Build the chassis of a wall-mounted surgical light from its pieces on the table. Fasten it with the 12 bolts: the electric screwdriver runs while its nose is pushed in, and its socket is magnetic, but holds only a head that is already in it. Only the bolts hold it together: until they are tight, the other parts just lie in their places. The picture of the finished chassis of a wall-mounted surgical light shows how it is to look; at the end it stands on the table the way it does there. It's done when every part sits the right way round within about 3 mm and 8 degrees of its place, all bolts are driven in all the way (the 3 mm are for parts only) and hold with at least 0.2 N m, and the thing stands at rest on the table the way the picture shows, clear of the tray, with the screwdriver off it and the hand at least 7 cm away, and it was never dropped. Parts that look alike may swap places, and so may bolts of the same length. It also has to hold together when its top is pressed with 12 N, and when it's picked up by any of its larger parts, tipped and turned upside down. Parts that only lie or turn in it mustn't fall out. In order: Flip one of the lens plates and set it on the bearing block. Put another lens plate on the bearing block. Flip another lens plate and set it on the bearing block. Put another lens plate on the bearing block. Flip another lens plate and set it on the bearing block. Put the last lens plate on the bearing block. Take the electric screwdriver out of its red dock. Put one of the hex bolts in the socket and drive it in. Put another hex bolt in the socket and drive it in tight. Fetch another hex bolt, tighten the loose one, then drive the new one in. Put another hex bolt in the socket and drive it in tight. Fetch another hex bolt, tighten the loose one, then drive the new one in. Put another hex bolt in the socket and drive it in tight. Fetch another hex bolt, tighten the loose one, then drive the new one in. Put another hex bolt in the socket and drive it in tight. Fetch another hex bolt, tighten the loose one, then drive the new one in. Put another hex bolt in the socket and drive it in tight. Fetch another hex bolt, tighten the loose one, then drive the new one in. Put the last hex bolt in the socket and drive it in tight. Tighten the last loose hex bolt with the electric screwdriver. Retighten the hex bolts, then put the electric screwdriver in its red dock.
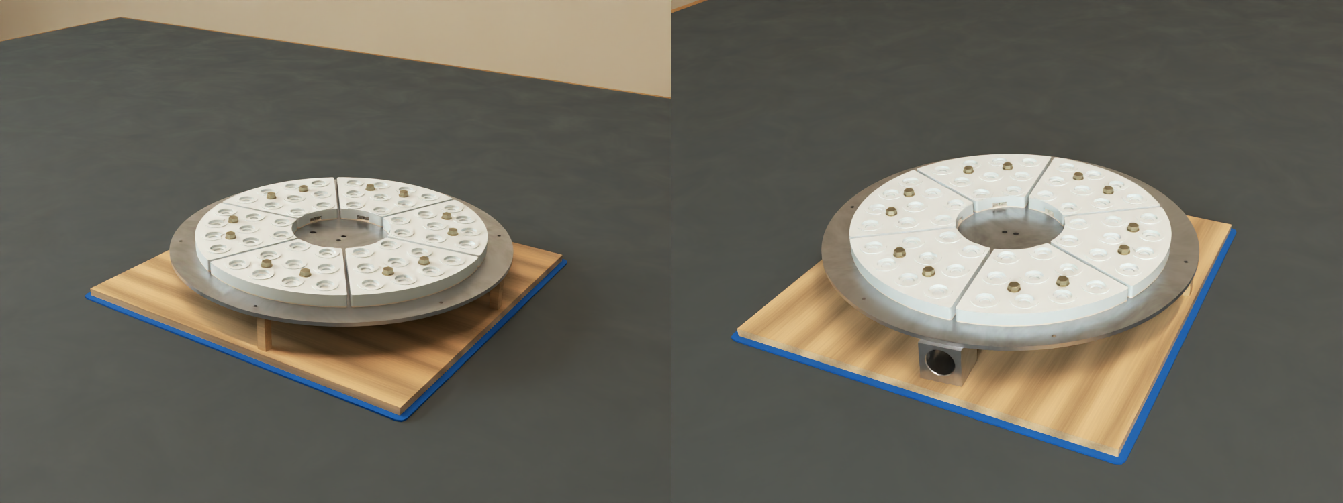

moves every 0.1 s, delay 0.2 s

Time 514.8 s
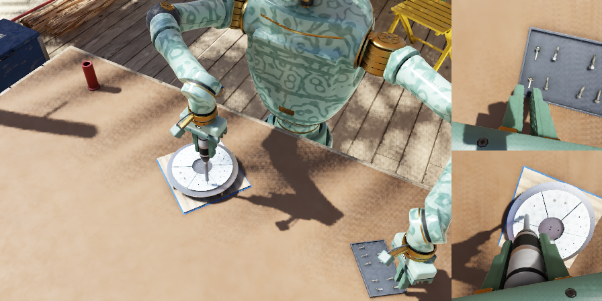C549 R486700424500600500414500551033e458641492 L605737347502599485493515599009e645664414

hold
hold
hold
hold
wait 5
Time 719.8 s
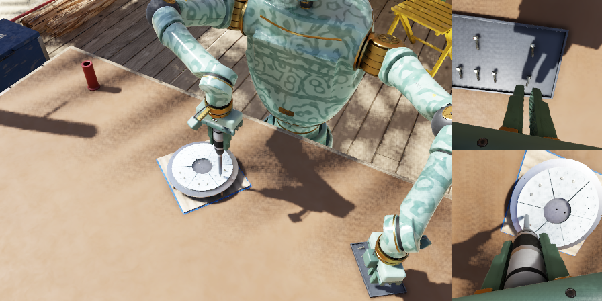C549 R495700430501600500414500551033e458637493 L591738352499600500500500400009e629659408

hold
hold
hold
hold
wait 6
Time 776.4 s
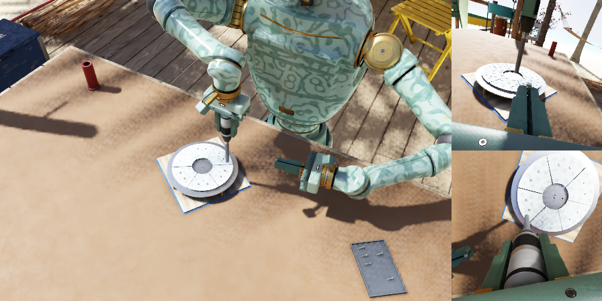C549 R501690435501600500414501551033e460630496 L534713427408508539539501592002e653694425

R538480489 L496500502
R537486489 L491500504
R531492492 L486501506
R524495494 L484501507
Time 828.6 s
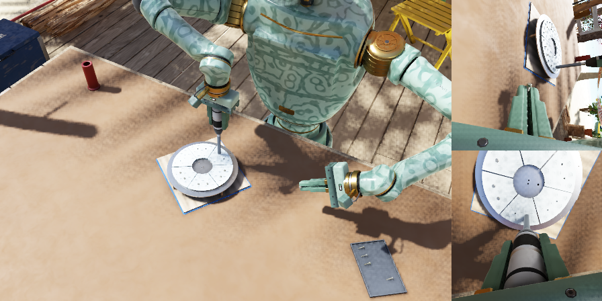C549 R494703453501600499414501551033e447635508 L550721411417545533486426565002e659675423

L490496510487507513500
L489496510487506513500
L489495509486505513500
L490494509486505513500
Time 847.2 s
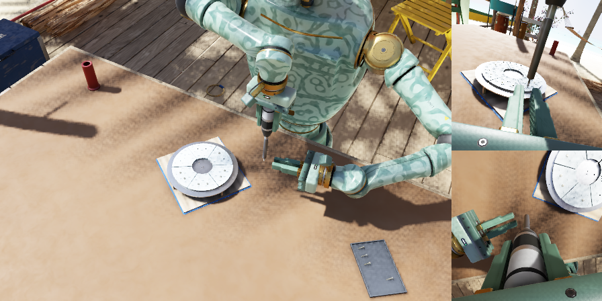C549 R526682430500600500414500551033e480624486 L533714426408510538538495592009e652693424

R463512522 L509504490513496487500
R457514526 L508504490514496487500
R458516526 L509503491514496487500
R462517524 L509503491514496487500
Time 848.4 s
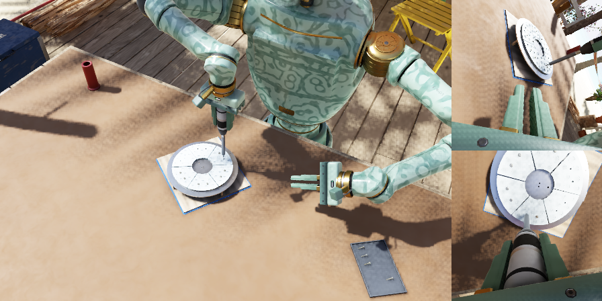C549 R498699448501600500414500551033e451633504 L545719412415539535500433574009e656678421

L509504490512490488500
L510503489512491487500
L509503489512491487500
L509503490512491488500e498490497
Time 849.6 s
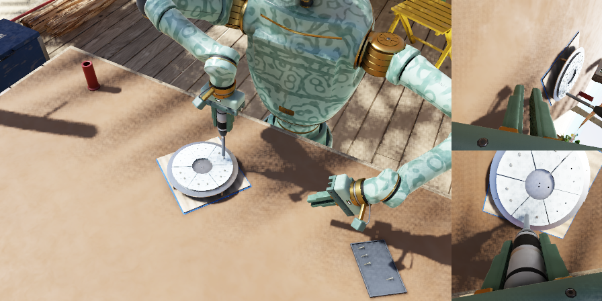C549 R498699448501600500414501551033e451633503 L557724399430565528437424519009e655668420

L509503490509487489500
L509503490509487489500
L510503490509487488500
L510502490509486488500
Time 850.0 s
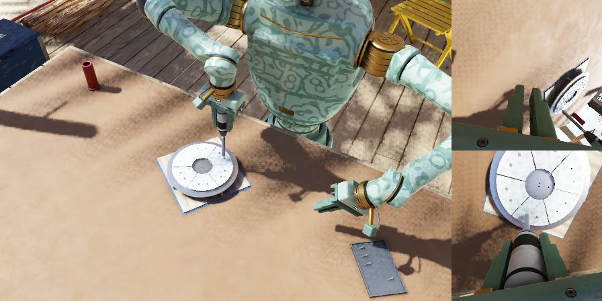C549 R498699448501600500414501551033e451633503 L561726394436573525424435497009e655666419

L510502490508486489500
L510503490508486489500
L509503490507486490500
L510503490506485490500e495492497
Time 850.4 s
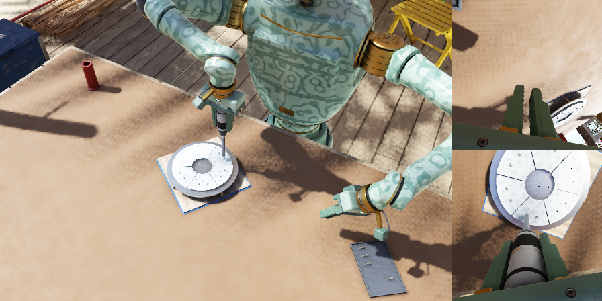C549 R498699448501600500414501551033e451633503 L565727390444580522418450473009e653664418

L510502490506484490500
L510502490505484490500
L510502490505484491500
L510502490505484491500
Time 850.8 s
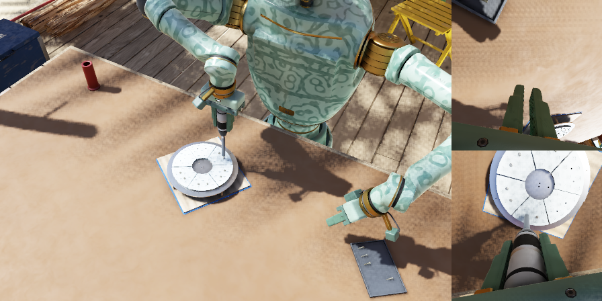C549 R498699448501600500414501551033e451633503 L569729385452586518420466451009e651661417

L510502490505484490500
L510502489504483490500
L510502489504483490500
L510502490505484491500
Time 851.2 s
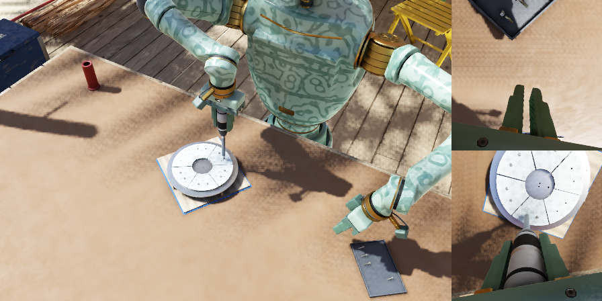C549 R498699448501600500414501551033e451633503 L573730381460591514430480431009e650660416

L510502490504484491500
L510502490503483491500
L510502490502482491500
L510502490501482492500
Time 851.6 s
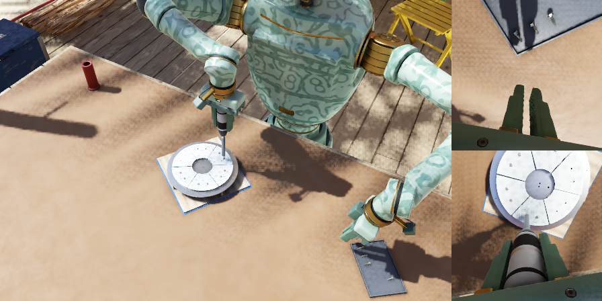C549 R498699448501600500414501551033e451633503 L578731376470595511448493415009e647658415

L510502490500482492500
L510501489500482492500
L510501489500482493500
L510501489500482493500e493494497
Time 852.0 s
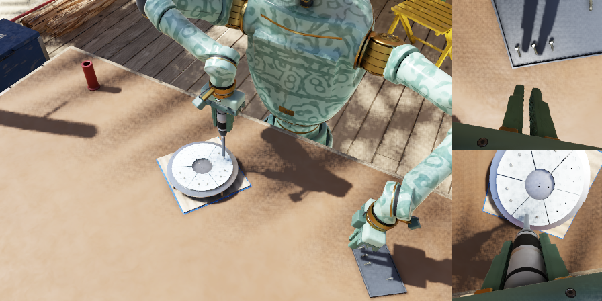C549 R498699448501600500414501551033e451633503 L582732372479598506471499404009e645657414

L510502490499482492500
L510502490499482492500
L510502490500483493500
L510504492500484493500
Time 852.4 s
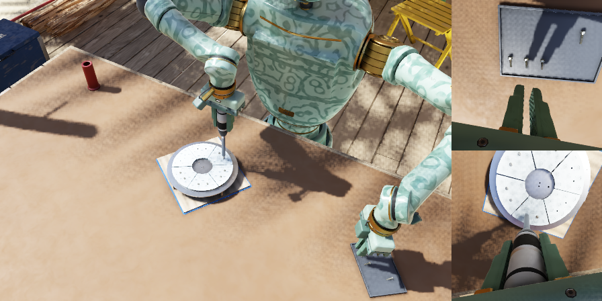C549 R498700448501600500414501551033e451634503 L586733367489599501498501400009e642655413

R500499500 L508507493500487494500e493505497
L505509495500491496500
L504509498500495498500
L502507499
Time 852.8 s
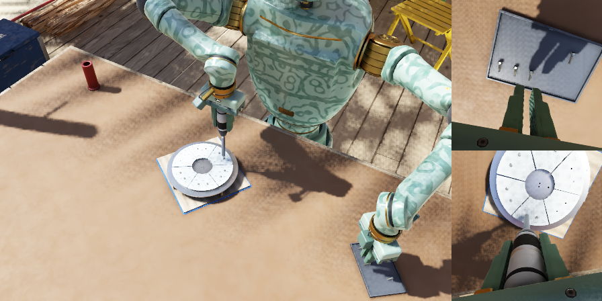C549 R498699448501600500414501551033e451634503 L589735364498600500519500402009e638656411

L500504500
L500501501500500500500
hold
L500499501
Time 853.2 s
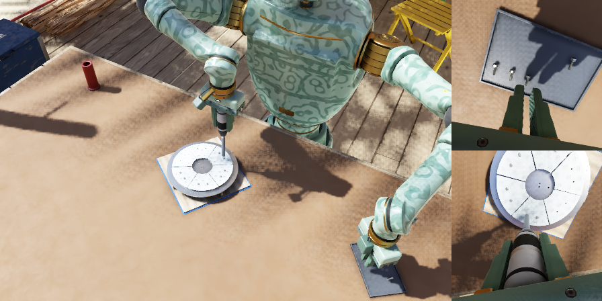C549 R498699448501600500414501551033e451634503 L590738363499600500522500402009e637658411

hold
hold
hold
hold
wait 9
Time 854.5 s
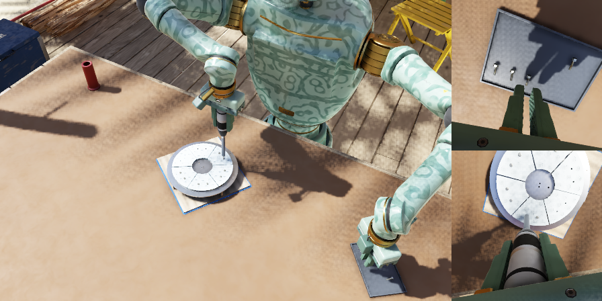C549 R498699448501600500414501551033e451634503 L590738363499600500522500402009e637658411

hold
hold
hold
hold
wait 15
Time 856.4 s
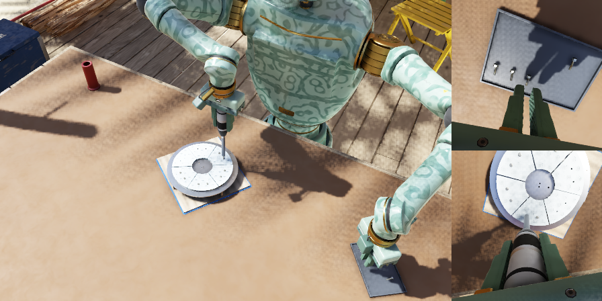C549 R498699448501600500414501551033e451634503 L590738363499600500522500402009e637658411

hold
hold
hold
hold
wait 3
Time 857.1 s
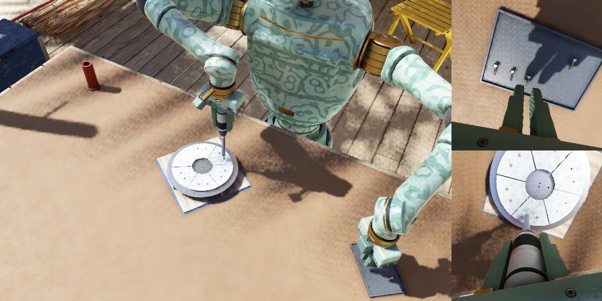C549 R498699448501600500414501551033e451634503 L590738363499600500522500402009e637658411

hold
hold
hold
hold
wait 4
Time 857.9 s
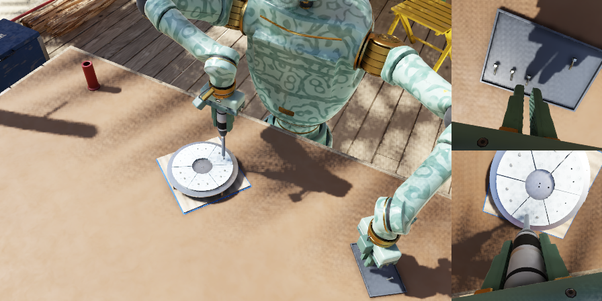C549 R498699448501600500414501551033e451634503 L590738363499600500522500402009e637658411

hold
hold
hold
hold
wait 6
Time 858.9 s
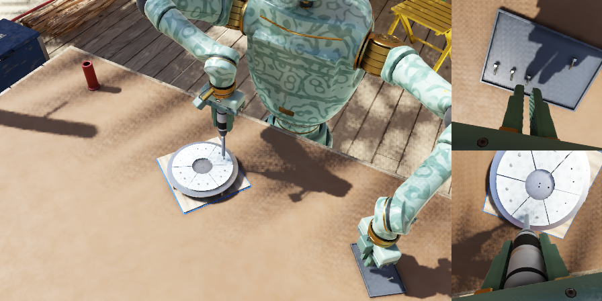C549 R498699448501600500414501551033e451634503 L590738363499600500522500402009e637658411

hold
hold
hold
hold
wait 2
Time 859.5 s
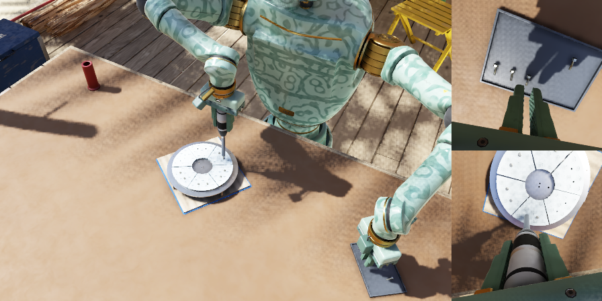C549 R498699448501600500414501551033e451634503 L590738363499600500522500402009e637658411

hold
hold
hold
hold
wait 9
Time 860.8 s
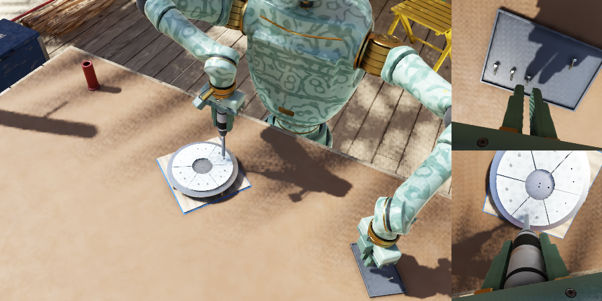C549 R498699448501600500414501551033e451634503 L590738363499600500522500402009e637658411

hold
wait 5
R501502501 L501502501
R501504501 L501505501500501500500
R501503501 L501508501500502500500
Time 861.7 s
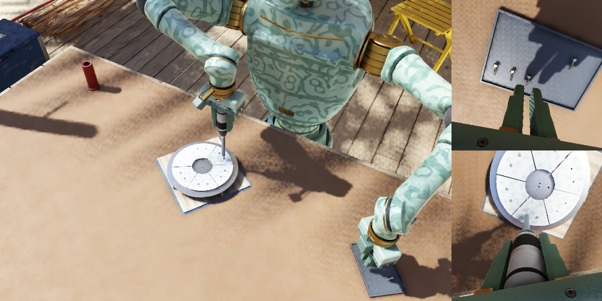C549 R498699448501600500414501551033e451634503 L590738363499600500522500402009e637658411

L501509501499502500500
R500499501 L501509501
L501507501
L500504500
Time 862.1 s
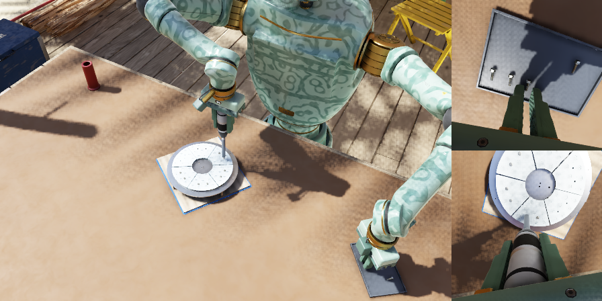C549 R498701448501600500414501551033e451635503 L590742364500600499520499402009e637659410

L500502500
L500501501
hold
L500500501500501500497
hold
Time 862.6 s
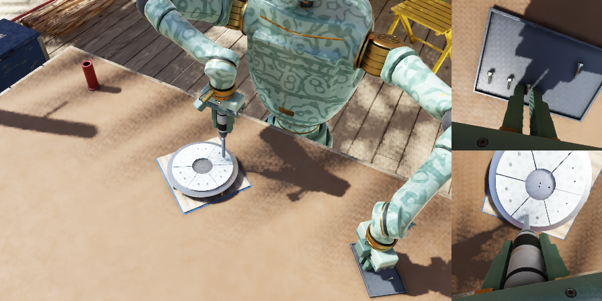C549 R498701448501600500414501551033e451635503 L590743364499600499520499402009e637660410

L501500500500500500500
L501500501500499500497
hold
hold
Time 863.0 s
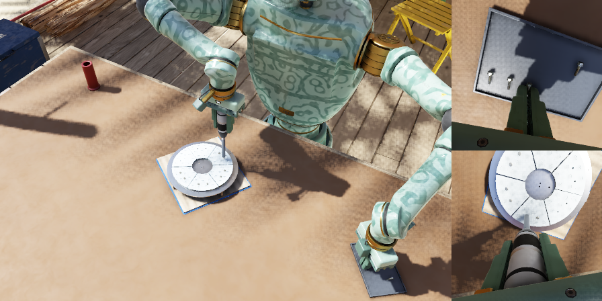C549 R498701448501600500414501551033e451635503 L590743364499600499519499402002e637660410

L500500500500500500509
hold
hold
hold
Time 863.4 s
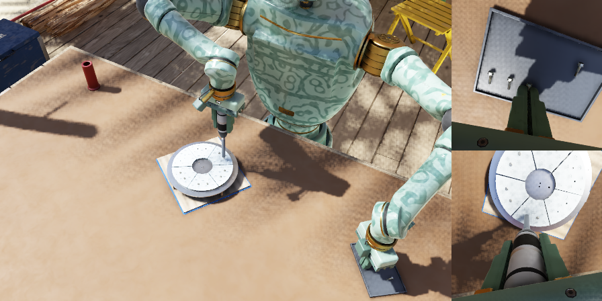C549 R498701448501600500414501551033e451635503 L590743364499600499520499402002e637660410

L500500501500501500509
hold
L500500501500500500500
hold
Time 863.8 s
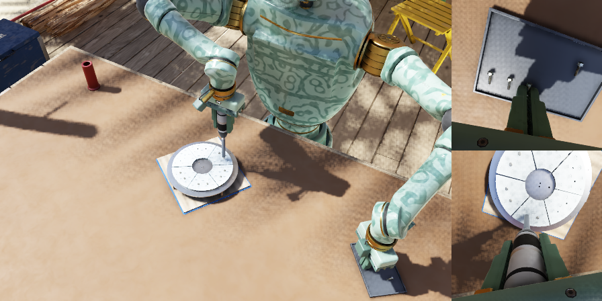C549 R498701448501600500414501551033e451635503 L590743364499600499519499402002e637660410

hold
hold
hold
hold
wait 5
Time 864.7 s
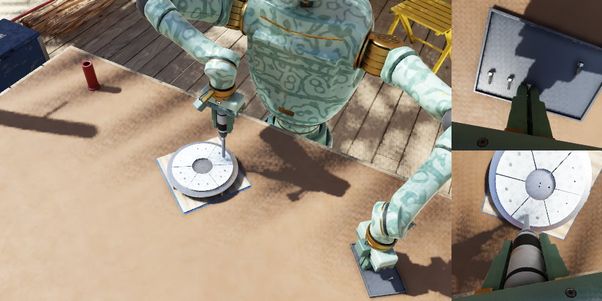C549 R498701448501600500414501551033e451635503 L590743364499600499519499402002e637660410

hold
hold
hold
hold
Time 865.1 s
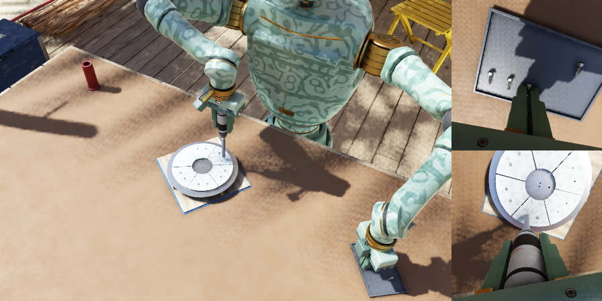C549 R498701448501600500414501551033e451635503 L590743364499600499519499402002e637660410

hold
hold
hold
hold
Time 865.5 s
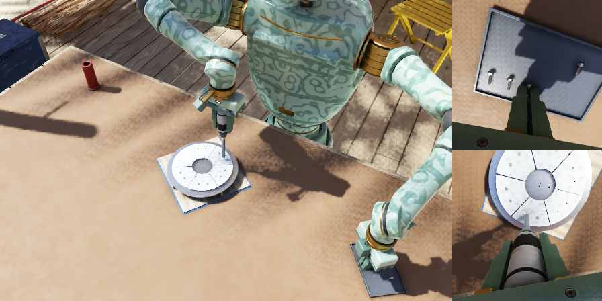C549 R498701448501600500414501551033e451635503 L590743364499600499519499402002e637660410

hold
hold
hold
hold
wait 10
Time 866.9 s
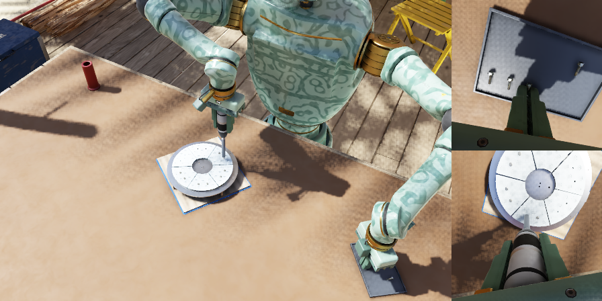C549 R498701448501600500414501551033e451635503 L590743364499600499519499402002e637660410

hold
hold
hold
hold
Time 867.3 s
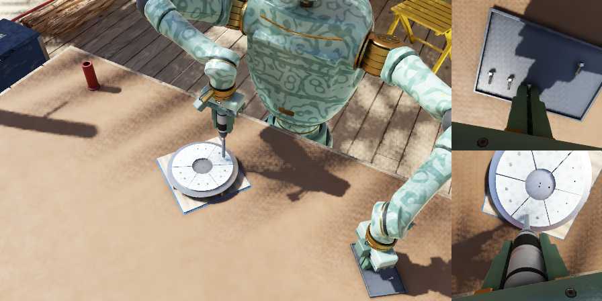C549 R498701448501600500414501551033e451635503 L590743364499600499519499402002e637660410

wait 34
R500500500
R501503500
R501504501
hold
hold
hold
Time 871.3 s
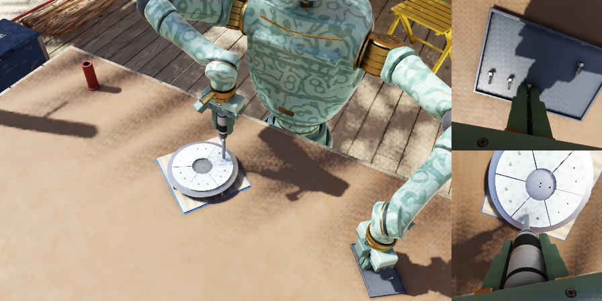C549 R498702448500600500414501551033e451635502 L590743364499600499519499402002e637660410

hold
hold
hold
hold
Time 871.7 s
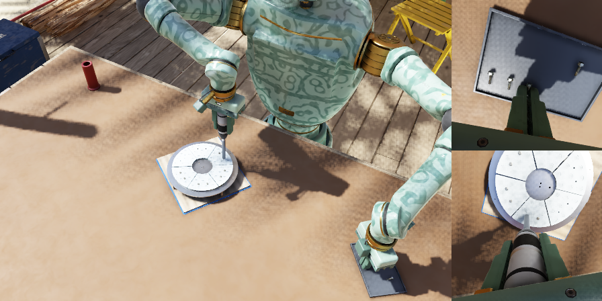C549 R498702448501600500414501551033e451635503 L590743364499600499519499402002e637660410

hold
hold
hold
hold
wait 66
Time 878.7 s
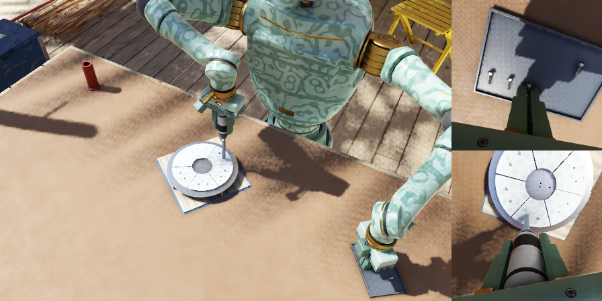C549 R498702448501600500414501551033e451635503 L590743364499600499519499402002e637660410

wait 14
R500500501 L501499500
R500502501 L501496500
R500504501 L500491501
R500505501 L498487502500502501500
R500506500 L497485503500505502500
L495486505500509504500
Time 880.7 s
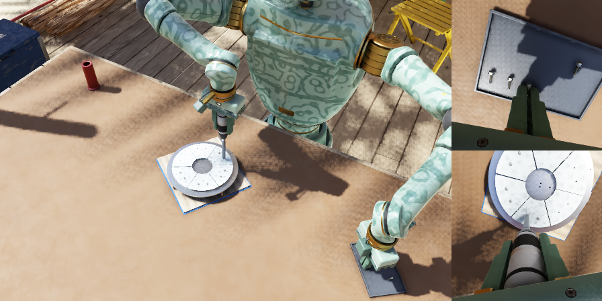C549 R498703448501600500414501551033e451636503 L590742364499600499519499402002e637660410

L493489507500513505500
L491493509500516506500
L490495511501518507500
R500504501 L490496511501518508500
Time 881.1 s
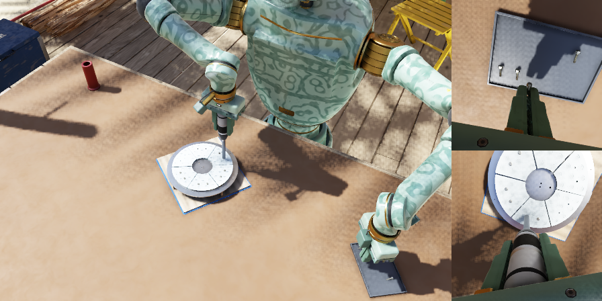C549 R498703448500600500414501551033e451636502 L588737366494600499507500400002e640658412

L490497511500518508500
L490497511500518508500
L489496511500518508500
R500504500 L490496511500518508500
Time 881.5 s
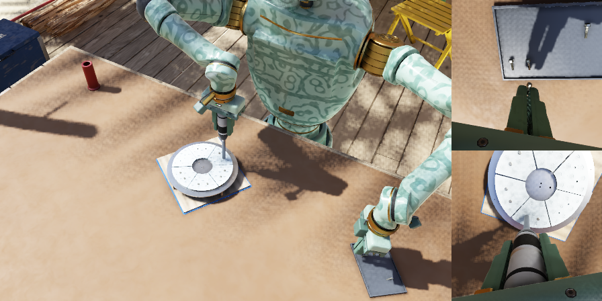C549 R498704448500600500414501551033e451636502 L584735370484599503481500402002e644659413

L490496511500518508500
L490497511499517508500
R500504501 L490497511498517508500
L490496511497517508500
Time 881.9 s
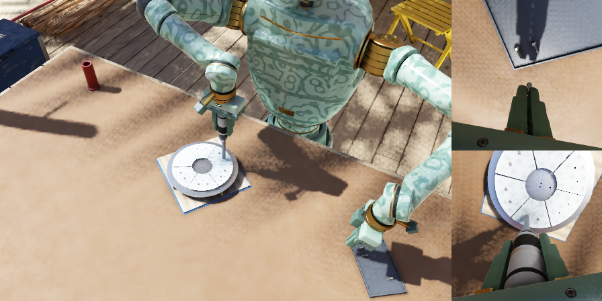C549 R498704448500600500414500551033e451636502 L580734374474596508456496410002e646660414

L490496511496517509500
L490496511495516510500
R500504500 L490497511495516510500
L490496511495516509500
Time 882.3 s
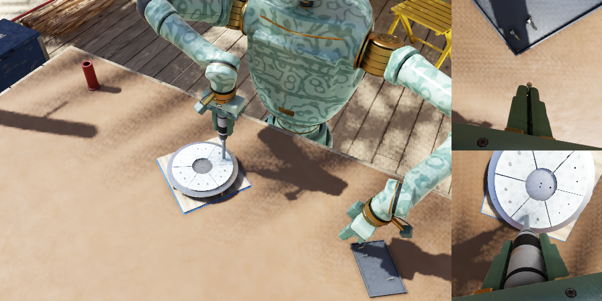C549 R498704448500600500414501551033e451636502 L576733379466593512436486424002e648661415

L490497511496516509500
L490496511496517510500
R500504500 L490496511495517510500
L490496511495516509500
